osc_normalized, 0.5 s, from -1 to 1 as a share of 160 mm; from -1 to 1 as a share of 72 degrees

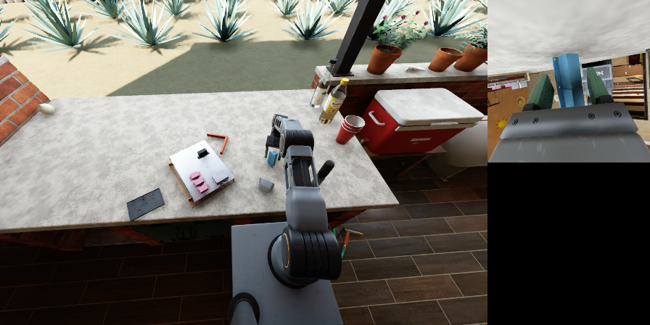R 523 -25 47, -77 25 -58, -31 -95 0, 57. Base. Head -4 54. Camera 13 161 716, 59 -4 -81, -7 -100 0

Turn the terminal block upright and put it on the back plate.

[-0.032, -0.035, 0.003, -0.003, 0.003, -0.413, -0.22, 0.000, 0.000, 0.000, 0.000, 0.000]
